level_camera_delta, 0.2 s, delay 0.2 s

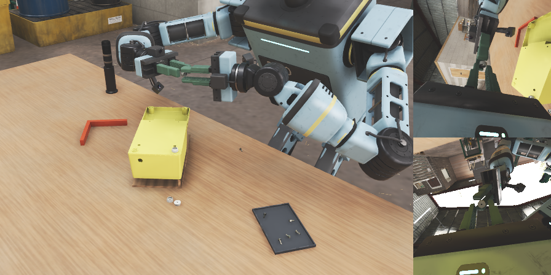R -62 365 951, 70 -8 -71, 71 1 70, 28. L -47 368 931, -93 8 35, 7 100 -6, 16. Base. Camera 656, 0 51 86, 100 0 0

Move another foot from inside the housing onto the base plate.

R488494511 L509507505487501496495 B500500500
